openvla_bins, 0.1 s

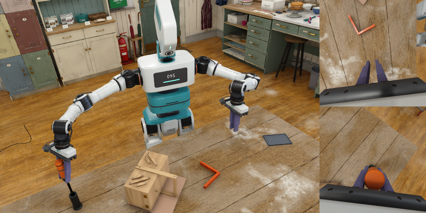R -443 331 1156, -7 94 34, -83 -24 50, 36. L 409 118 1368, 8 84 54, -44 -46 77, 20. Base. Camera 1854, -8 -83 -55

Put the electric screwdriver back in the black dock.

129 130 129 128 128 128 1 128 128 128 128 128 128 40 128 128 128
